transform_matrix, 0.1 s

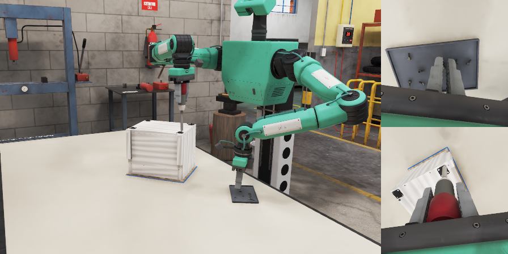R 591 114 342, -1 1 -100, 95 32 -1, 36. L 476 331 32, 4 -5 -100, -82 -57 0, 7. Base. Camera 1371 1210 559, -58 -78 -24, -80 60 2
right matrix: -0.324 0.946 -0.012 0.591 0.946 0.324 0.007 0.114 0.011 -0.009 -1.000 0.342; gripper: 0.036
left matrix: 0.573 -0.818 0.044 0.476 -0.816 -0.575 -0.055 0.331 0.070 -0.005 -0.998 0.032; gripper: 0.007
base: 0.000 0.000 0.000

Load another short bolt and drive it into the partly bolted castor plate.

right matrix: -0.324 0.946 -0.011 0.591 0.946 0.324 0.007 0.113 0.011 -0.008 -1.000 0.351; gripper: 0.027
left matrix: 0.573 -0.818 0.045 0.476 -0.816 -0.575 -0.055 0.331 0.071 -0.005 -0.997 0.032; gripper: 0.008
